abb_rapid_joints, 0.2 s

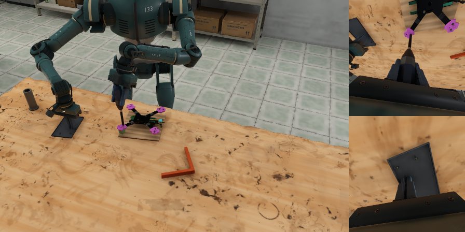R joints 55 49 -66 86 -112 85 53, 495 -301 15, 0 0 -100, -33 -95 0, 2. L joints 73 7 -64 80 55 -87 29, 557 -59 200, 35 -26 -90, 58 82 -1, 34. Torso joints 357. Base. Camera 1518 139 905, -77 3 -63, 3 100 0
T_ROB_R: MoveAbsJ [55.5,48.9,-66.2,86.2,-111.8,85.2,52.5], vmax, fine, tool0;
T_ROB_R: g_MoveTo 2.4;
T_ROB_L: MoveAbsJ [73.3,6.5,-63.6,80.3,55.3,-87.2,28.8], vmax, fine, tool0;
T_ROB_L: g_MoveTo 34.3;
Set_torso [357.1];
Set_base [0.0,0.0,0.0];

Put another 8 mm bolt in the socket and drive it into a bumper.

T_ROB_R: MoveAbsJ [55.5,49.0,-66.1,86.2,-111.8,85.2,52.5], vmax, fine, tool0;
T_ROB_R: g_MoveTo 0.2;
T_ROB_L: MoveAbsJ [73.2,6.5,-63.6,80.3,55.2,-87.1,28.8], vmax, fine, tool0;
T_ROB_L: g_MoveTo 0.0;
Set_base [0.0,-0.1,0.0];
